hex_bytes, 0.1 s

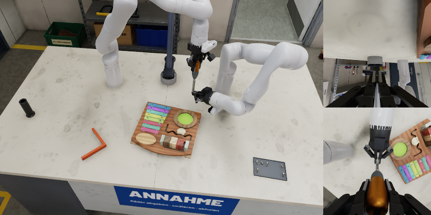R 174 836 1007, 1 100 0, -73 1 -69, 34. L 189 1015 990, -57 43 70, -78 0 -63, 4. Camera 1103, 0 75 66, 100 0 0

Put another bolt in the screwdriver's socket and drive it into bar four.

800800800800800800FFF800800800800800800FFF
